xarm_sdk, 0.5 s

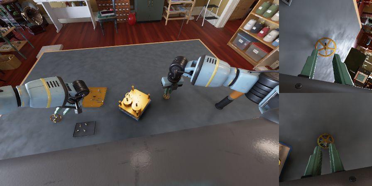R 501 -249 73, 0 0 -100, -1 -100 0, 16. L 464 398 58, -23 75 -62, -21 58 79, 31. Camera 160 -11 593, 57 -9 -82, -15 -99 0
right.set_servo_cartesian([500.5, -249.1, 73.1, 180.0, 0.0, -0.5])
right.set_gripper_position(126)
left.set_servo_cartesian([463.8, 398.3, 58.5, 128.0, 1.2, -161.8])
left.set_gripper_position(240)

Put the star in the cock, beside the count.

right.set_servo_cartesian([499.0, -249.1, 51.5, 180.5, 0.0, -0.5])
right.set_gripper_position(150)
left.set_servo_cartesian([463.7, 398.1, 58.6, 128.0, 1.2, -161.8])
